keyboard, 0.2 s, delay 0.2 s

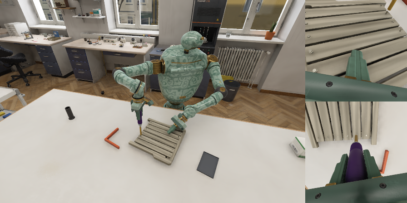R -79 606 686, 1 100 0, -31 1 -95, 30. L 120 781 713, -71 56 -43, -52 0 85, 0. Base. Camera 823, 0 58 81, 100 0 0

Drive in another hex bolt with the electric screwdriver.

R> f5 x10
